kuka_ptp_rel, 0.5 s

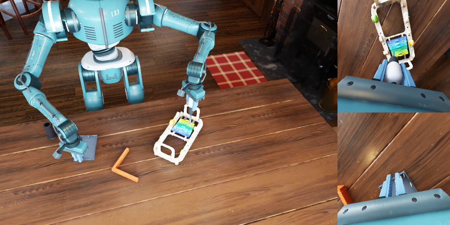R joints 55 30 -69 67 61 -80 66, 535 -218 31, 0 -1 -100, -53 -85 1, 10. L joints 76 57 -79 91 82 -90 -39, 490 331 202, -1 1 -100, -95 -31 0, 34. Torso joints 441. Base. Camera 1309 -23 1074, -66 20 -72, 26 96 2

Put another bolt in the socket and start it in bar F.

R: PTP_REL {A1 0.03, A2 -0.05, A3 0.03, A4 -0.11, A5 0.01, A6 -0.02, A7 -0.07}
L: PTP_REL {A1 -0.36, A2 -0.05, A3 -0.08, A4 -0.11, A5 -0.21, A6 0.38, A7 -0.05}
L: GRIP(0.0)
